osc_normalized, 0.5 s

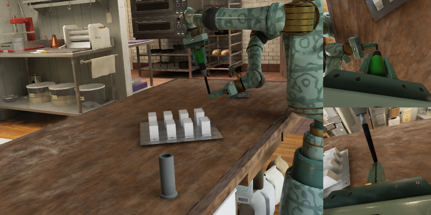R 507 -26 77, 90 24 -36, 26 -97 0, 2. L 552 -11 243, -20 -5 -98, 98 -10 -19, 34. Base. Camera -202 1546 476, 52 -82 -25, -85 -52 -7

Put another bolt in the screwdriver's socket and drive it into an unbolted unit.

[0.000, 0.000, 0.000, 0.000, 0.000, 0.000, 1.00, -0.005, -0.008, -0.056, 0.000, 0.000, 0.000, 0.98, 0.000, 0.000, 0.000]
